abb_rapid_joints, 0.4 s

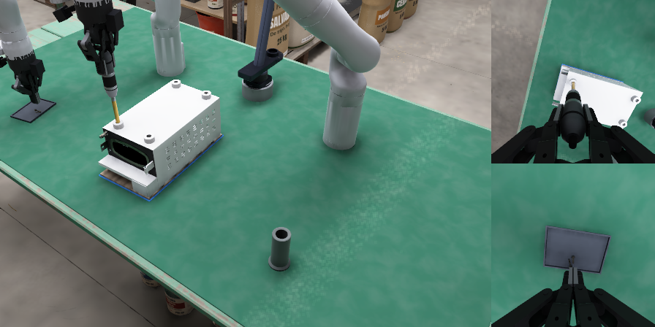R joints -11 38 10 104 -9 38 -41, 491 -468 61, 0 0 -100, -93 -38 0, 0. L joints 27 47 -44 44 31 97 14, 504 -65 313, 1 0 -100, -94 -34 0, 29. Camera 1077 749 826, -61 -45 -65, -60 80 1
T_ROB_R: MoveAbsJ [-11.4,38.1,9.6,104.2,-9.3,38.5,-41.3], vmax, fine, tool0;
T_ROB_R: g_MoveTo 0.0;
T_ROB_L: MoveAbsJ [27.3,46.8,-43.6,43.7,30.7,97.2,13.8], vmax, fine, tool0;
T_ROB_L: g_MoveTo 29.4;

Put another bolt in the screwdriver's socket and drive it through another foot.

T_ROB_L: MoveAbsJ [27.8,47.3,-43.3,42.3,31.0,98.0,14.4], vmax, fine, tool0;
T_ROB_L: g_MoveTo 0.0;
